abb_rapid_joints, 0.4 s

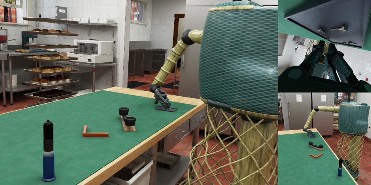R joints 95 28 18 75 -6 -89 20, 592 -309 45, -82 44 -37, -47 -88 0, 13. Torso joints 746. Base. Camera -456 1397 523, 60 -78 -20, -78 -62 5
MoveAbsJ [95.5,28.1,17.7,75.1,-6.0,-89.0,19.6], vmax, fine, tool0;
g_MoveTo 13.2;
Set_torso [745.7];
Set_base [0.0,0.0,0.0];

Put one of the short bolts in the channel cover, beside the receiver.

MoveAbsJ [94.5,27.9,17.8,74.4,-5.9,-88.7,19.3], vmax, fine, tool0;
